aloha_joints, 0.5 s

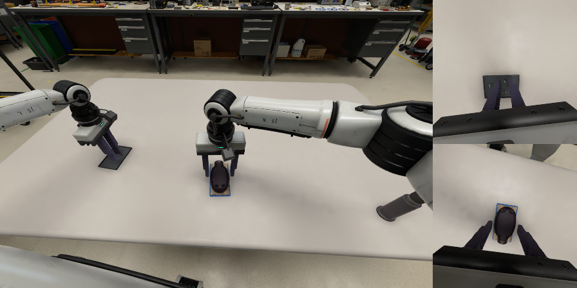R joints 87 -1 -99 75 -90 81 -117, 449 67 60, 0 0 -100, -23 97 0, 72. L joints 73 70 -84 83 -94 80 -69, 459 477 38, -1 0 -100, -99 -14 1, 22. Torso joints 319. Base. Head 12 47. Camera 148 16 528, 67 14 -73, 20 -98 0
[1.277, 1.227, -1.460, 1.455, -1.644, 1.397, -1.197, 0.17, 1.526, -0.022, -1.725, 1.307, -1.576, 1.412, -2.038, 0.56, 0.319, 0.000, 0.000, 0.000, 0.206, 0.824]

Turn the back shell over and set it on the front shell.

[1.278, 1.226, -1.461, 1.455, -1.645, 1.398, -1.196, 0.17, 1.522, -0.035, -1.717, 1.253, -1.567, 1.413, -2.082, 0.25, 0.319, 0.000, 0.000, 0.000, 0.206, 0.824]
